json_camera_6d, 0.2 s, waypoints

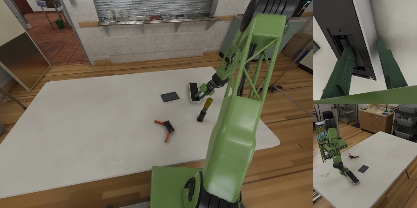R 358 -54 1031, -45 55 70, 88 39 27, 38. Base. Head 2 48. Camera 747, 0 -67 -74
{"arm": {"position": [0.358, -0.054, 1.031], "rotation": [0.125, -0.741, 0.659, 0.883, 0.386, 0.267], "gripper": 0.038}, "base": [0.000, 0.000, 0.000], "head": [0.034, 0.836]}

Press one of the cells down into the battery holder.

{"arm": {"position": [0.358, -0.054, 1.030], "rotation": [0.126, -0.741, 0.659, 0.883, 0.386, 0.266], "gripper": 0.036}, "base": [0.000, 0.000, 0.000], "head": [0.034, 0.836]}
